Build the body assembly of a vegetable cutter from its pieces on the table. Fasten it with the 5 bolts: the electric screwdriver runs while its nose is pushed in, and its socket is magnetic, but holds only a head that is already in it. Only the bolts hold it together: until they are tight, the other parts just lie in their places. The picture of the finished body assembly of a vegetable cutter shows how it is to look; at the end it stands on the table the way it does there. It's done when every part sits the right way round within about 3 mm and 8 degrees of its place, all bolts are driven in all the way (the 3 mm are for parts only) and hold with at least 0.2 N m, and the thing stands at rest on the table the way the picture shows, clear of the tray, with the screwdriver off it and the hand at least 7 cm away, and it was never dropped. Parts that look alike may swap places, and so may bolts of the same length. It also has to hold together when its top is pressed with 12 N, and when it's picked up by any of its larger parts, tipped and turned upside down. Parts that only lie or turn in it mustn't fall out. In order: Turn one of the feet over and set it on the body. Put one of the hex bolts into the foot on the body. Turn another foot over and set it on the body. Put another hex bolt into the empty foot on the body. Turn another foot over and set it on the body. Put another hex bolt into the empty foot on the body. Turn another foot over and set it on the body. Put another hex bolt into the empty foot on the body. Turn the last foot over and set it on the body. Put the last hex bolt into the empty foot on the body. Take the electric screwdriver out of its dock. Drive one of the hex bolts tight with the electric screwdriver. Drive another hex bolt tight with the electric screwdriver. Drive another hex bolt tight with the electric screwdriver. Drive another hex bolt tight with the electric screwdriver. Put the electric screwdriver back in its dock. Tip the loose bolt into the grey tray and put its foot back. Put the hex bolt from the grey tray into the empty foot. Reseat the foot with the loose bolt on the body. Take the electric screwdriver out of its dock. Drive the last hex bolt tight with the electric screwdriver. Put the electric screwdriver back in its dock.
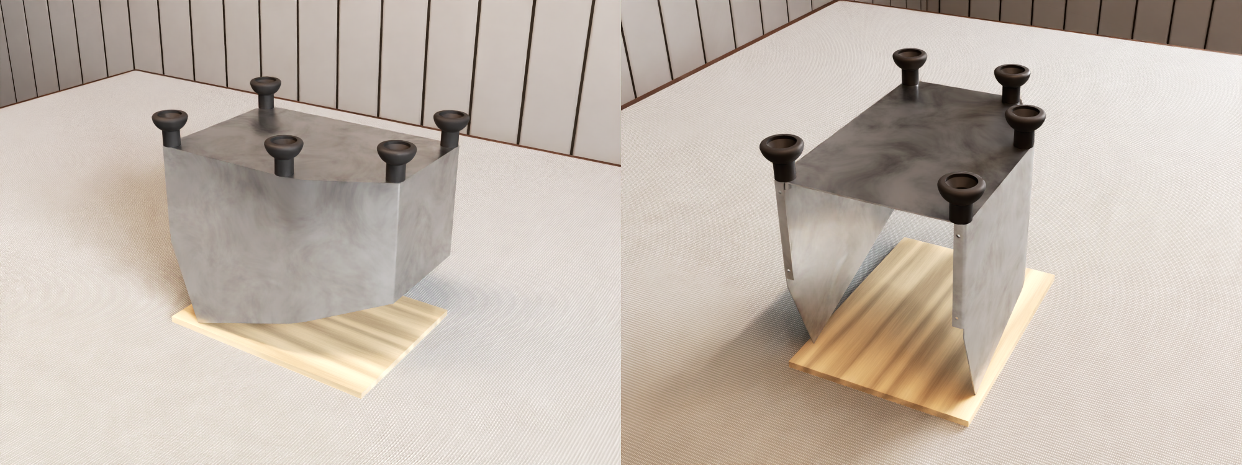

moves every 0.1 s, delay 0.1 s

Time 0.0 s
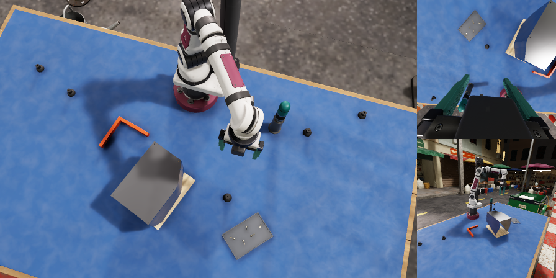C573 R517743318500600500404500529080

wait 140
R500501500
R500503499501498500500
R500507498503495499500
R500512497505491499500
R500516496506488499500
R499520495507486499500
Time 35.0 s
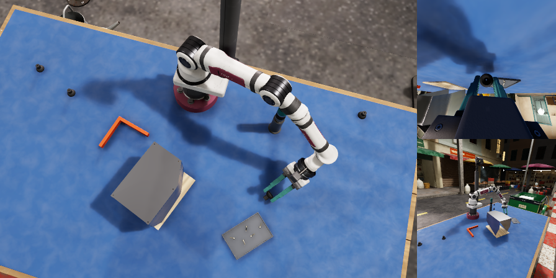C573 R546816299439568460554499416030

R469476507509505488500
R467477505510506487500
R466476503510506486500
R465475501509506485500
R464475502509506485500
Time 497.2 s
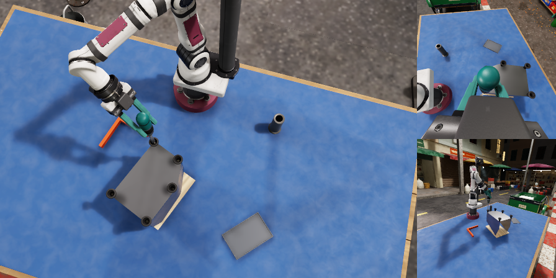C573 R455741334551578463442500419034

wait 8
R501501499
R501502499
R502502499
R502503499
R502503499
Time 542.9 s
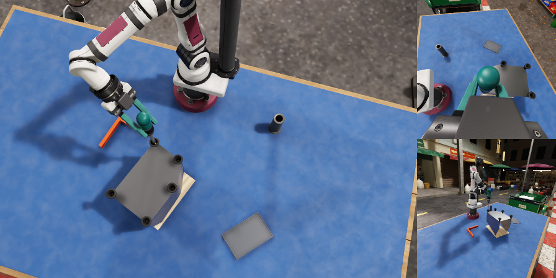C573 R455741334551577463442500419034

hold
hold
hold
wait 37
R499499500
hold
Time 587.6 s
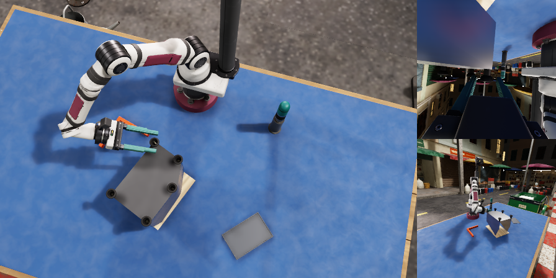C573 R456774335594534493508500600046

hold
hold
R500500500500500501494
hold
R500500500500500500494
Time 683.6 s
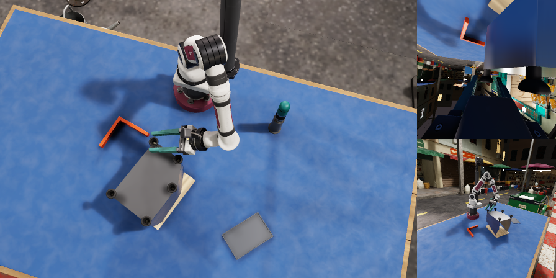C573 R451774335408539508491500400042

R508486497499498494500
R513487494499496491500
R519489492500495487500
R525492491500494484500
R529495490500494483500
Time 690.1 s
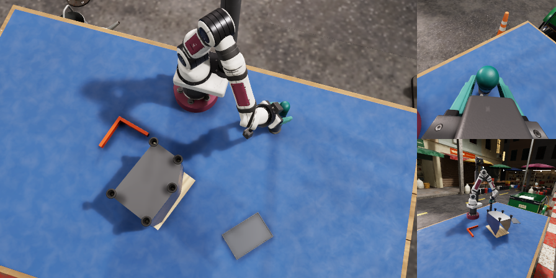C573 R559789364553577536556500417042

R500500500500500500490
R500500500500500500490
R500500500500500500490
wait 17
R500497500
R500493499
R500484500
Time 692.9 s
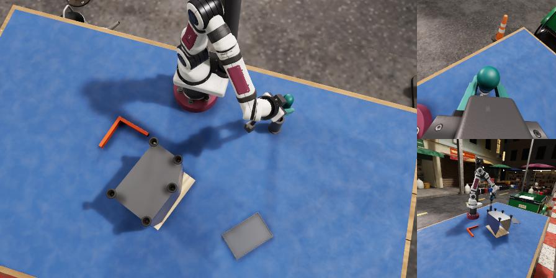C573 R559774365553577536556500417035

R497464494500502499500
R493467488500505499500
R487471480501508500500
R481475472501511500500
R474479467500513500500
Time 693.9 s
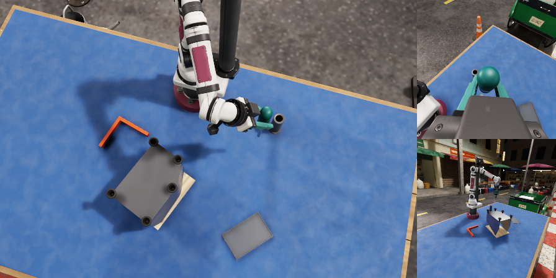C573 R536747341563576517525500403035

R457488473499511501500
R455489476499510501500
R453489479500510500500
R452489482500511500500
R451490486500511501500
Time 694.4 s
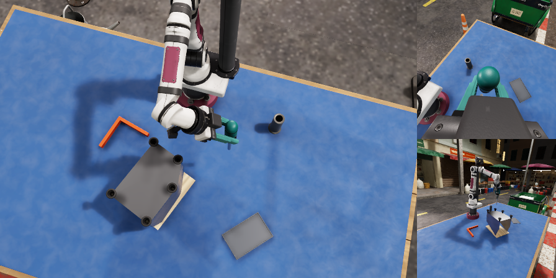C573 R512741329565576503505500400035

R451490489500510501500
R451490493500510500500
R451490497500511500500
R450491500500511501500
R449492502501511501500
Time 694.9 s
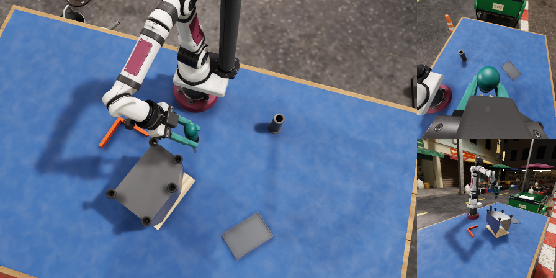C573 R485735326564576490485500401035

R450495507501512500500
R452498511500513500500
R457501512500513501500
R465503512501511501500
R475504509500508500500
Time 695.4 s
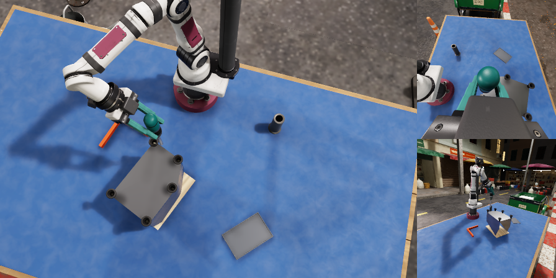C573 R461734331560577476463500407035

R484503506500505500500
R492502504
hold
hold
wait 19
R500502500
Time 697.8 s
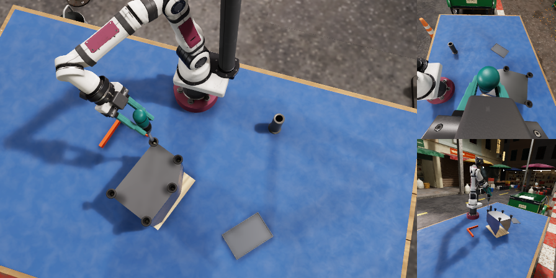C573 R455735334558577473457500410035

R501506499
R502508499
R501508499
R500507500
R499506500
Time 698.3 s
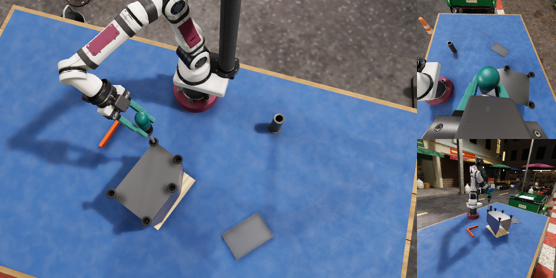C573 R455739333558577473457501410035

R499504500
R500503500
R500502501
hold
hold
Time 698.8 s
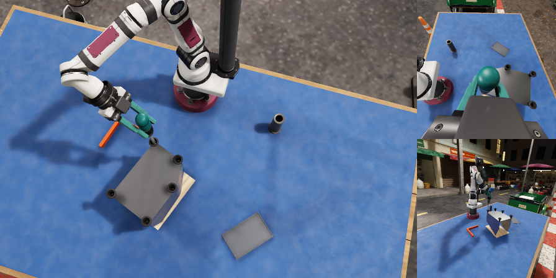C573 R455741334558577473457500410035

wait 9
R501500499
R501501499
R501501499
R501501500
R500501500
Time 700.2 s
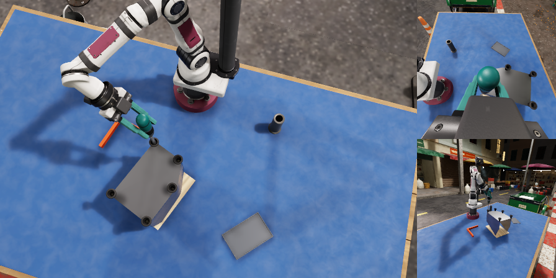C573 R456742333558577473457501410035

R499501500
R499501500
R499501501
hold
R498500501
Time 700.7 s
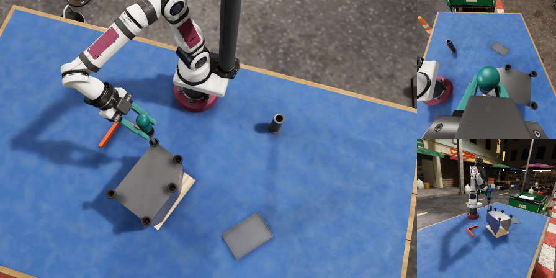C573 R455743333558576473457500410035

hold
R499501501
R499501501
hold
hold
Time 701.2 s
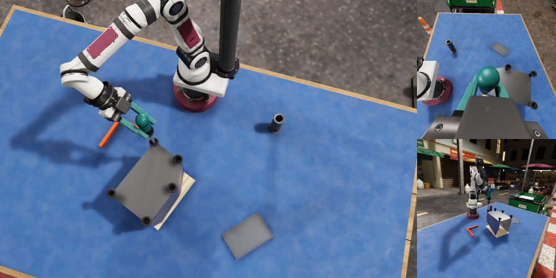C573 R455742334559576472457500410035

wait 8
R499500501
hold
hold
R500501500
hold
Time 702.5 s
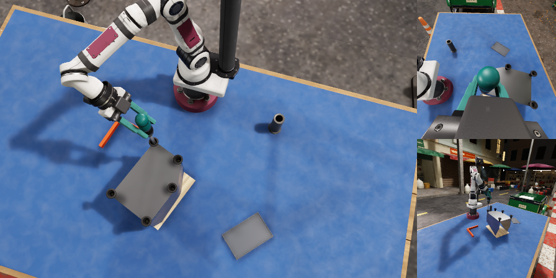C573 R455742334559576473457500410035

R500502500
R500503500
R500503500
hold
R500502500
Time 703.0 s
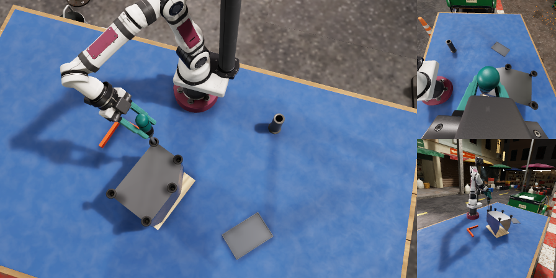C573 R455743334559576473457500410035

R500502500
hold
R500501500
R500500500
R500499500
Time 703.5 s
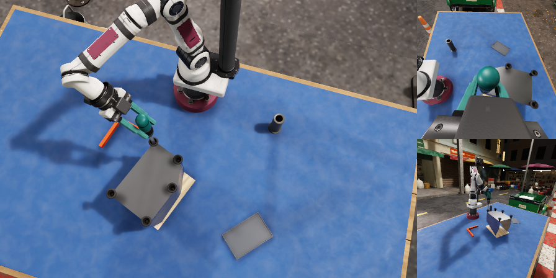C573 R455743334558577473457501410035

R500499500
R501499500
hold
hold
hold
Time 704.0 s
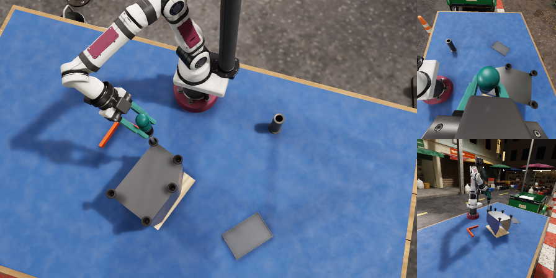C573 R455743334558577473457500410035

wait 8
R500498500
R500499500
R500500500
R500501500
hold
R500500499
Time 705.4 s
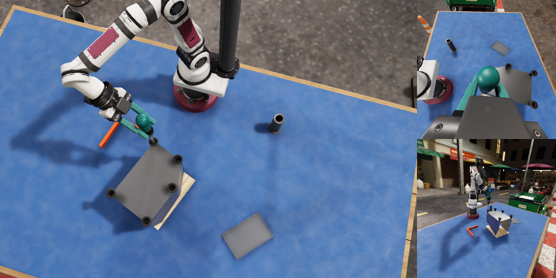C573 R455743334558577473457500410035

R500500498
hold
R502500499
R502501500
R501501502
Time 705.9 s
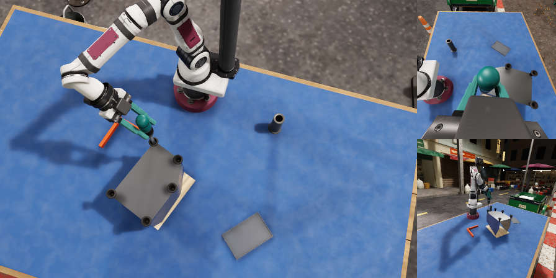C573 R455743333558577473457501410035

hold
R500500502
R499501502
R498501501
R498501499
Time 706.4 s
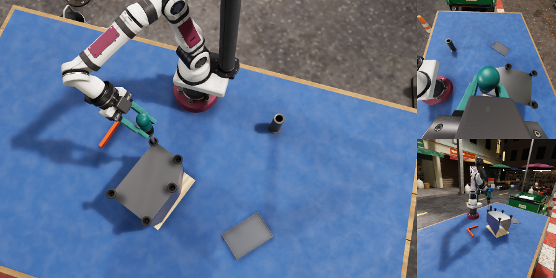C573 R455743334558577472457500410035

R498501498
R500501497
R501501497
R502500498
R503500500
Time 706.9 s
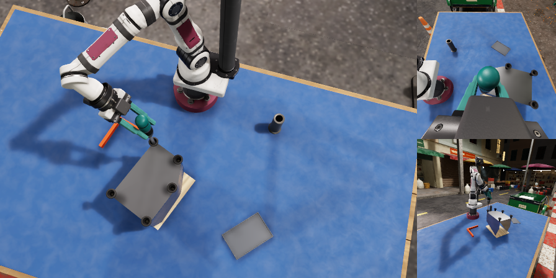C573 R455743333558577474457502410035

R503501501
R502501502
R500500503
hold
R499501500
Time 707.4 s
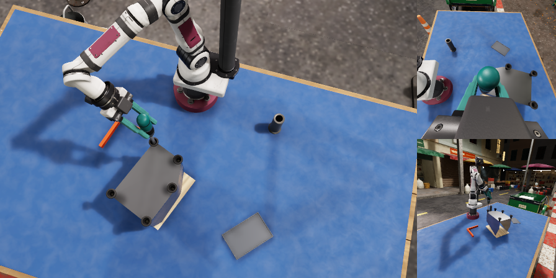C573 R456743334558577472457500410035

R499501498
hold
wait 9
R500501500
hold
R500502500
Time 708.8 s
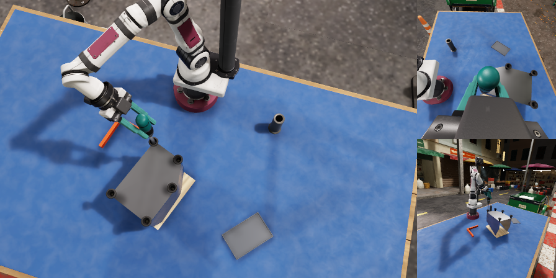C573 R455743334558577473457500410035

hold
hold
hold
R501502500
hold
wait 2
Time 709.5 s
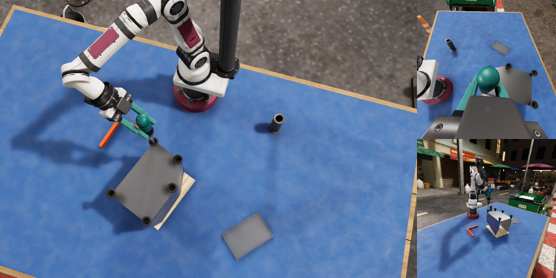C573 R455743334558577473457500410035

hold
R500502499
hold
hold
hold
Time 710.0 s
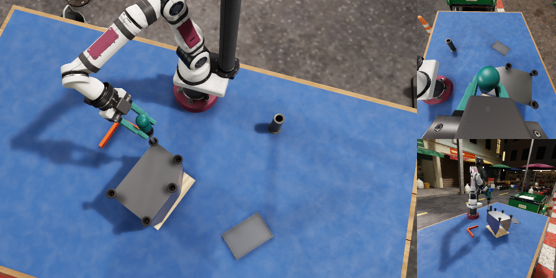C573 R455743334558577473457501410035

hold
hold
hold
hold
hold
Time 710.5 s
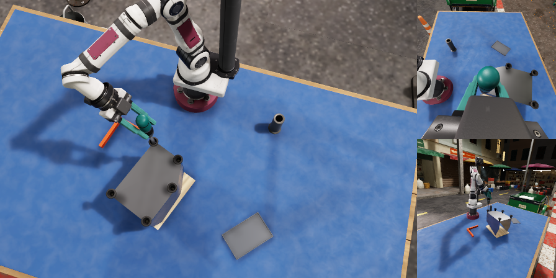C573 R455744334558577473457501410035

hold
hold
R500497500
R500494500
R501495500
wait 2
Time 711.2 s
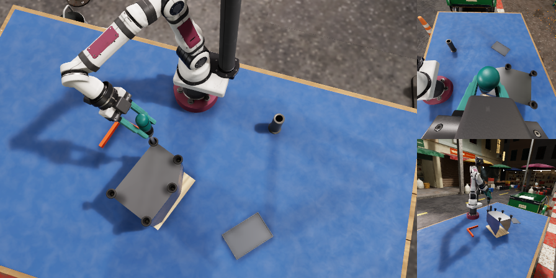C573 R455742334558577473457501410035

hold
hold
hold
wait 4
R499500500
R499501500
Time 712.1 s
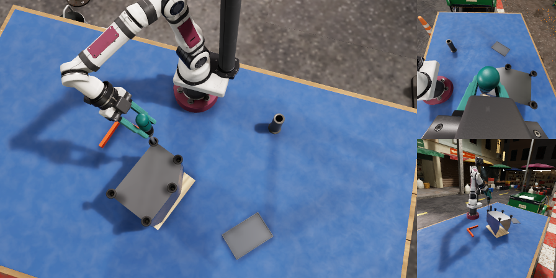C573 R455742334558577473457500410035

R500501500
R500501500
R500501500
hold
R500499499
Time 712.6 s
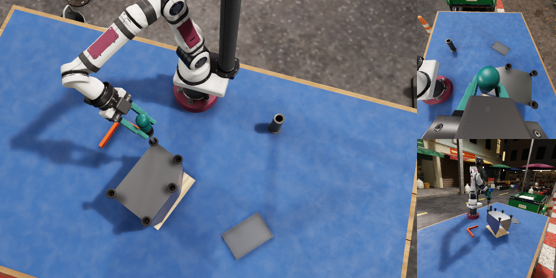C573 R455743334558577473457501410035

hold
R500499499
R501499499
R502499500
R501499501
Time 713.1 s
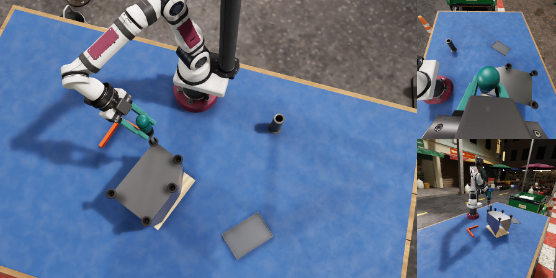C573 R455743333558577474457501410035

R500499502
R499499502
hold
R498500500
R498500499
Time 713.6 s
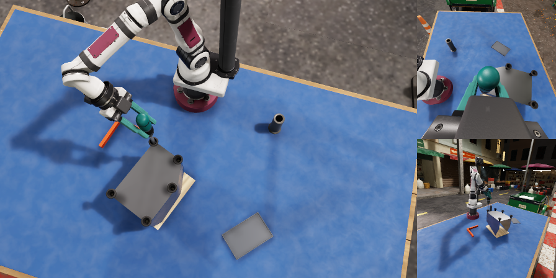C573 R455743334558577473457500410035

R498500499
R500500498
R501500498
R502500498
R502500499
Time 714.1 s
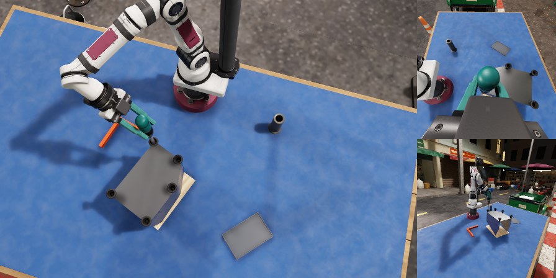C573 R455743333558577474457501410035

R502500501
R502500502
R501500502
R500500502
R498500502
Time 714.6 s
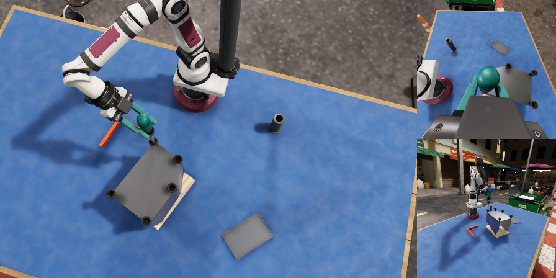C573 R455743334557577473457500410035

R497500501
R497500499
R498500497
R500500497
R501500497
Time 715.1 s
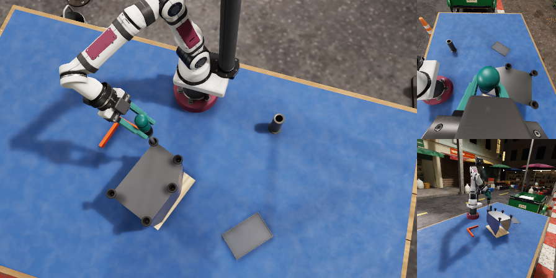C573 R455743334559576473457502410035

R501500499
R501500501
R501500502
hold
hold
